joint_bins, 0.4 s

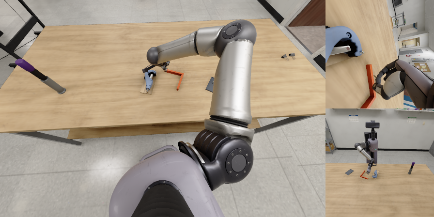R joints 120 35 38 95 69 69 -102, 559 -253 69, -17 -37 -91, 92 -39 -1, 0, tips 15 34 90, 16 45 91, 6 36 58, -8 34 52. Torso joints 668. Base. Head -24 64. Camera 108 -27 560, 40 -18 -90, -41 -91 0

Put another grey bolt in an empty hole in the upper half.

126 121 129 129 116 108 106 0 128 128 128 128 128 128 128 128 128 128 128 128 128 128 128 128 128 128
